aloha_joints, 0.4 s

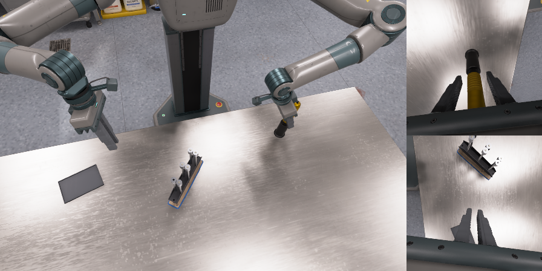R joints 56 70 -48 124 -99 90 -31, 520 -375 262, 22 13 -97, 96 -19 20, 14. L joints 87 36 -113 121 -106 95 -2, 479 264 118, 0 42 -91, -100 0 1, 60. Torso joints 752. Camera 922 -217 922, -48 15 -87, 25 97 3
[1.525, 0.629, -1.978, 2.108, -1.854, 1.655, -0.040, 0.47, 0.980, 1.224, -0.831, 2.170, -1.722, 1.576, -0.541, 0.11, 0.752]

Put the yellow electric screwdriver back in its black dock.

[1.552, 0.477, -1.896, 2.076, -1.729, 1.722, 0.051, 0.47, 0.980, 1.224, -0.831, 2.172, -1.722, 1.576, -0.539, 0.11, 0.752]
